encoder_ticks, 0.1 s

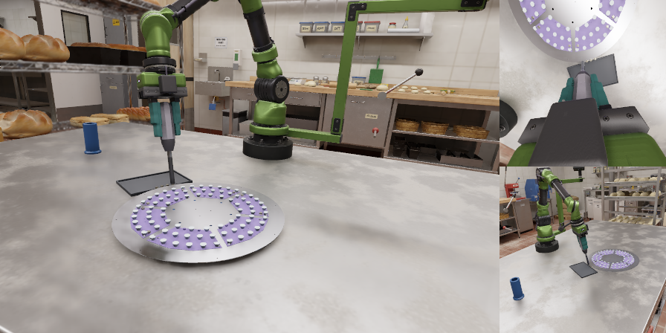R joints 25 20 6 105 -5 62 -102, 401 -103 129, 11 18 -98, 85 -53 0, 30. Camera 933 319 263, -88 -36 -30, -39 92 5
2336,2279,2116,3240,1989,2757,892,30

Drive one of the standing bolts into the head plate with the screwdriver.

2336,2279,2116,3244,1992,2750,893,1
